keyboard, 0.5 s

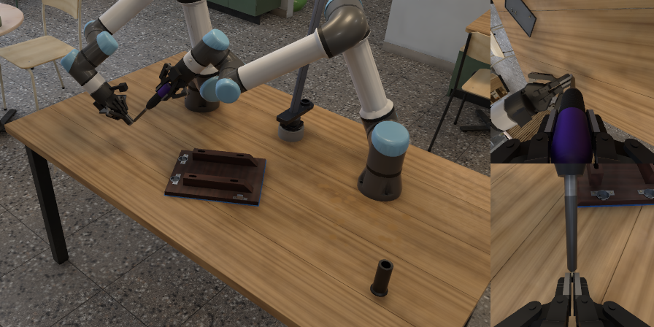R -390 999 1635, 64 76 -11, -17 0 -98, 2. L -247 870 1613, -66 74 10, 57 59 -58, 31. Camera 1866, 2 59 81, 100 -4 0

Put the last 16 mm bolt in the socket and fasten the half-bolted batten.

R> x2 L> i5 q5 l1 x10
